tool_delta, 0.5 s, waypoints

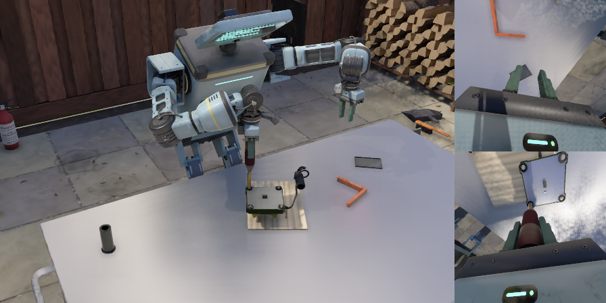R 78 914 1510, 0 100 -1, 4 -1 -100, 36. L 459 898 1748, 0 100 0, -60 0 80, 34. Base. Camera 1170, 0 52 86, 100 0 0

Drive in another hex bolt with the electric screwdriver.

R500500506500500500465 L500499500 B500500500
